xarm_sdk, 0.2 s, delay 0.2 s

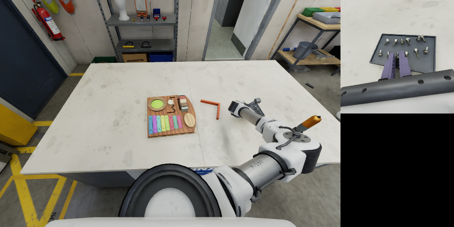R 763 -529 22, 34 -78 -53, -92 -40 0, 10. Base. Head 0 52. Camera 245 0 654, 62 0 -79, 0 -100 0
arm.set_servo_cartesian([763.3, -529.0, 21.7, 179.7, -58.1, -66.2])
arm.set_gripper_position(78)
base.move(0.0, 0.0, 0.0)
head.move(0.0, 52.0)

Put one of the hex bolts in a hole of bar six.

arm.set_servo_cartesian([765.0, -532.2, 20.5, 179.7, -58.1, -66.2])
base.move(0.0, -0.2, 0.0)
head.move(-0.1, 52.0)
